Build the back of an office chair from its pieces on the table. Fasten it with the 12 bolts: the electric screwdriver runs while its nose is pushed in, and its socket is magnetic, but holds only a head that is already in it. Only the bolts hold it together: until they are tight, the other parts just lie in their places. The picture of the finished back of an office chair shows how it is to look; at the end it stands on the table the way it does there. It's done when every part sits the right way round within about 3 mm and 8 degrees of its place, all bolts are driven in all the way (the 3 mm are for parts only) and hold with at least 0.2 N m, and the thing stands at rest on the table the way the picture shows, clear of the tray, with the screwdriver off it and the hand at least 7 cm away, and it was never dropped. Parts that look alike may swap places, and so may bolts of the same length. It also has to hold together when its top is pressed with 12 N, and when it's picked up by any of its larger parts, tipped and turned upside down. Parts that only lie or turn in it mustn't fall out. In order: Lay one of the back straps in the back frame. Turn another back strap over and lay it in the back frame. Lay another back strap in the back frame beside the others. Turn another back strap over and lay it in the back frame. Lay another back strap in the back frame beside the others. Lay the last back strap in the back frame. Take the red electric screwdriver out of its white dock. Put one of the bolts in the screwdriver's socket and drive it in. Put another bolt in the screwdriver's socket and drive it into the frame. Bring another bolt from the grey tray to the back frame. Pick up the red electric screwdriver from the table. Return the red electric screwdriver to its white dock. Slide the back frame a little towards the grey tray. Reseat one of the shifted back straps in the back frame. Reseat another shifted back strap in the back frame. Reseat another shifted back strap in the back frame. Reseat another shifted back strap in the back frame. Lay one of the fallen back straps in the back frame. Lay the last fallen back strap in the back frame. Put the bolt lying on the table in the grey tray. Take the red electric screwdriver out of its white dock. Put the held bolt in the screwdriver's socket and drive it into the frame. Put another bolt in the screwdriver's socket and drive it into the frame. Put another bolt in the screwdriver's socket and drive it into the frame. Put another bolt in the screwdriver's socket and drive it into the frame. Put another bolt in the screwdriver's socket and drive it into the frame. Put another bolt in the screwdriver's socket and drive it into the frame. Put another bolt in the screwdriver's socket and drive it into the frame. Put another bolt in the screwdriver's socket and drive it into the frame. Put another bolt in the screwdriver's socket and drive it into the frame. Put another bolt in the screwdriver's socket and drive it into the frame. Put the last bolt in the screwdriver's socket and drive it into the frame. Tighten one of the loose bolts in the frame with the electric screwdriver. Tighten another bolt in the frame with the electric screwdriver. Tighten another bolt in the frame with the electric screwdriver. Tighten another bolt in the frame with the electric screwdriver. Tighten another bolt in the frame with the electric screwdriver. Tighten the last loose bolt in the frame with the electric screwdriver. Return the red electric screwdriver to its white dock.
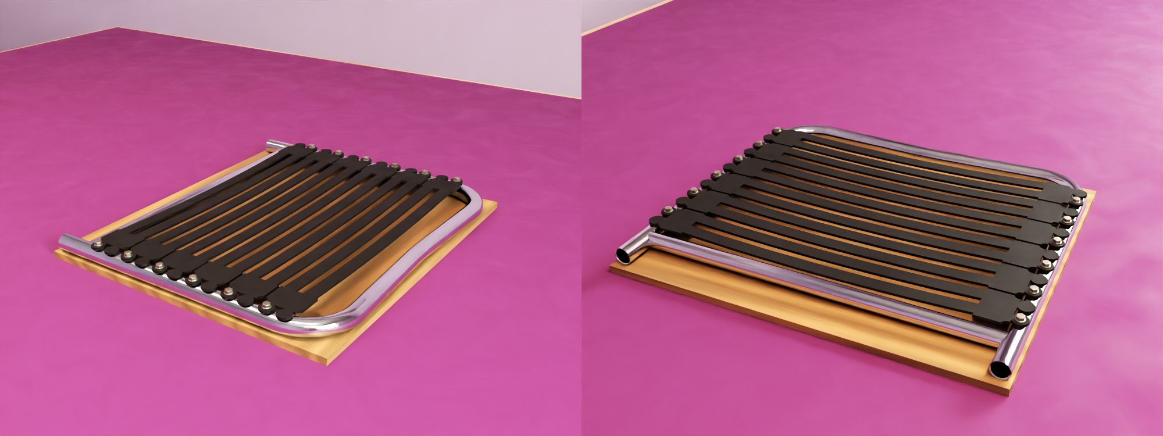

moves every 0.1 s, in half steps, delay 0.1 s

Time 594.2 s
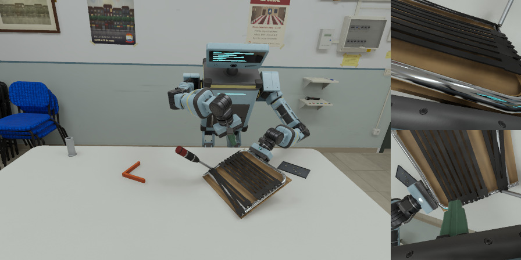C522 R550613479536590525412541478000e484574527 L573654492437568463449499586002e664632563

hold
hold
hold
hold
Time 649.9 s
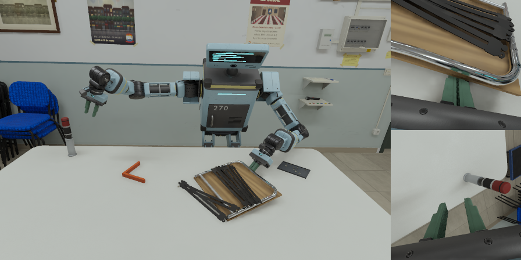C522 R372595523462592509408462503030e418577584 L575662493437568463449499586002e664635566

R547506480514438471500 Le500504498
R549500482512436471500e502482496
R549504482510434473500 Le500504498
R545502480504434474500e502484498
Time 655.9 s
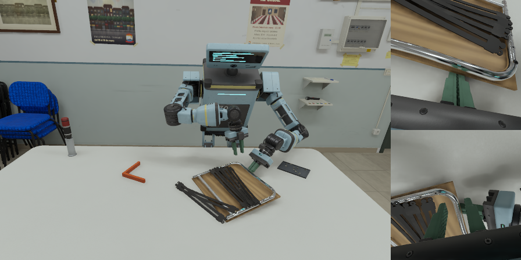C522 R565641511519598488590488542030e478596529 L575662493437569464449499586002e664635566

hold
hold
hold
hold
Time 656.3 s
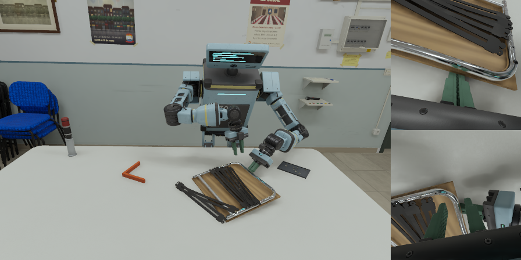C522 R565641511519598488590488542030e478596529 L575662493437569464449499586002e664635566

hold
hold
hold
hold
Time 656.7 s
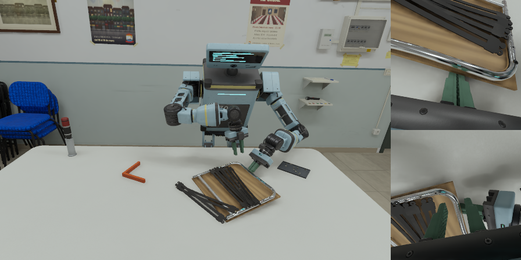C522 R565641511519598488590488542030e478596529 L575662493437569464449499586002e664635566

hold
hold
hold
hold
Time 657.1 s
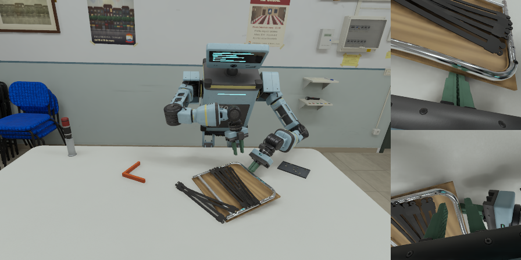C522 R565641511519598488590488542030e478596529 L575662493437569464449499586002e664635566

hold
hold
hold
hold
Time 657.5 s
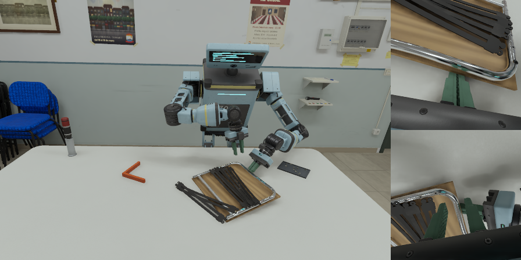C522 R565641511519598488590488542030e478596529 L575662493437569464449499586002e664635566

hold
hold
hold
hold
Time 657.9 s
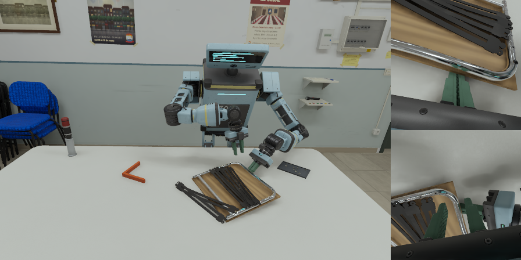C522 R565641511519598488590488542030e478596529 L575662493437569464449499586002e664635566

hold
hold
hold
hold
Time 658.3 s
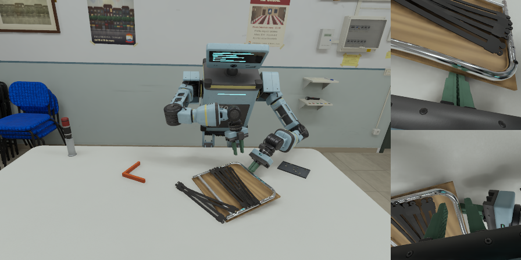C522 R565641511519598488590488542030e478596529 L575662493437569464449499586002e664635566

hold
hold
hold
hold
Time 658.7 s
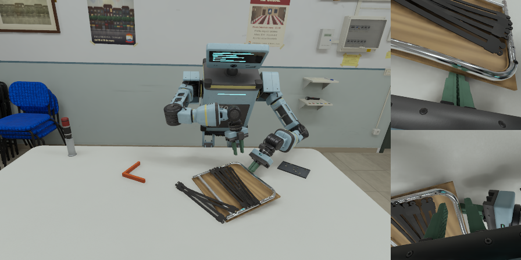C522 R565641511519598488590488542030e478596529 L575662493437569464449499586002e664635566

hold
hold
hold
R500504498
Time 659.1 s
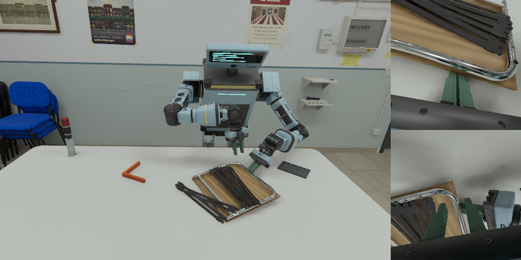C522 R565641511519598488590488542030e478596529 L575662493437569464449499586002e664635566

R502510494
R505518486500498500500
R508524479
R508530477498498502500
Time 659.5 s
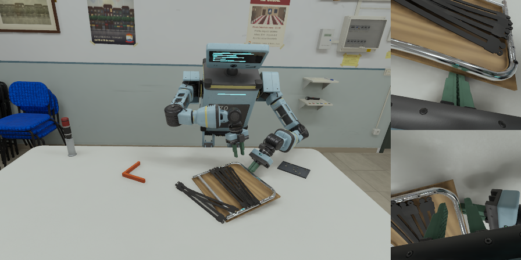C522 R565644508519598489590488543030e479597530 L575662493437569463449499586002e664635566

R508536475
R506534479
R505530486
R503524492500498500500
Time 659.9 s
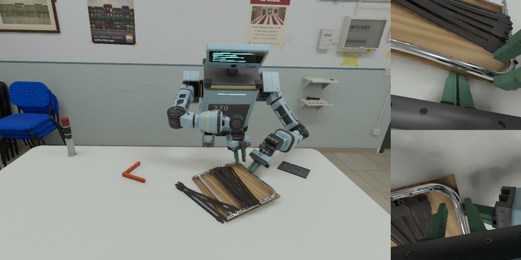C522 R567652504518598488589489543030e482600530 L575662493437569464449499586002e664635566

R502518496
R500510498
R500504500
hold
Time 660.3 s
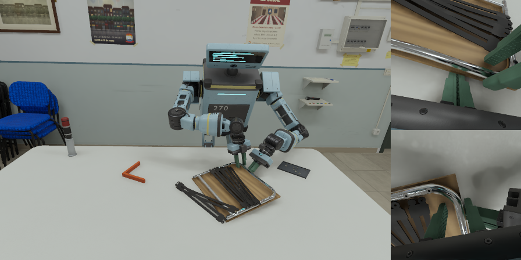C522 R567655503518598488589489544030e483602530 L575662493437569464449499586002e664635566

hold
hold
hold
hold
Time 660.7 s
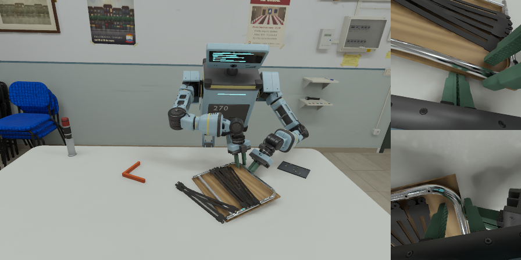C522 R567655503518598488589489544030e483602530 L575662493437569464449499586002e664635566

R500500500500500500470
hold
hold
hold
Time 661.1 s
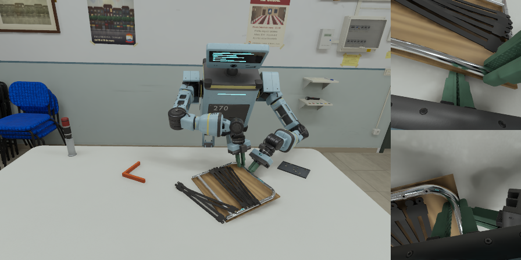C522 R568655503518598489589489544016e483602530 L575662493437569464449499586002e664635566

hold
hold
hold
hold
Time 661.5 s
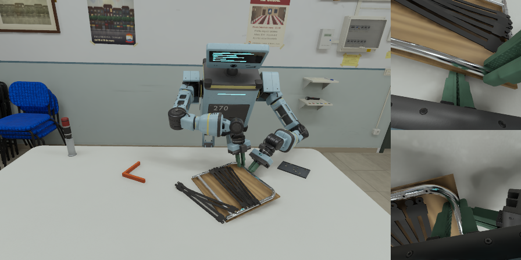C522 R568655503518598489589489545016e483602530 L575662493437569464449499586002e664635566

hold
hold
hold
hold
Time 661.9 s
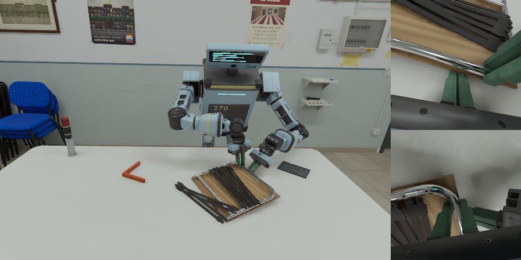C522 R568655503518598489589489545016e483602530 L575662493437569463449499586002e664635566

hold
hold
hold
hold
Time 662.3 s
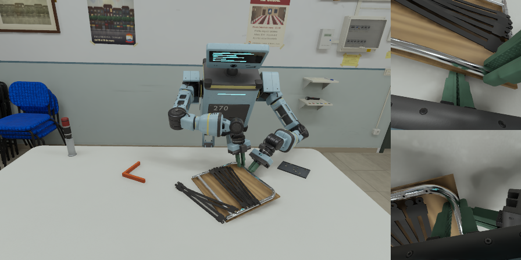C522 R568655503518598489589489545016e483602530 L575662493437569463449499586002e664635566

hold
hold
hold
hold
